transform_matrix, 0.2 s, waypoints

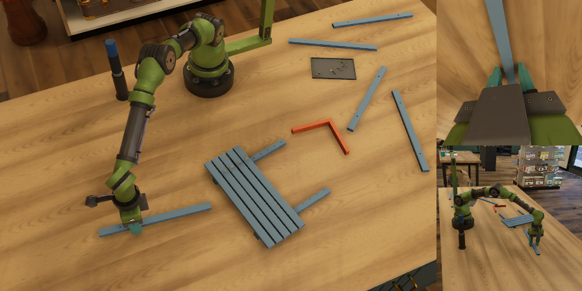R 422 -384 18, 0 0 -100, 99 -12 0, 38. Camera 1026 -385 1171, -53 22 -82, 38 92 -1
matrix: 0.124 0.992 0.000 0.422 0.992 -0.124 -0.001 -0.384 -0.001 0.001 -1.000 0.018; gripper: 0.038

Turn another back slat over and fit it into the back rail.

matrix: 0.124 0.992 0.000 0.422 0.992 -0.124 -0.001 -0.385 -0.001 0.000 -1.000 0.018; gripper: 0.035
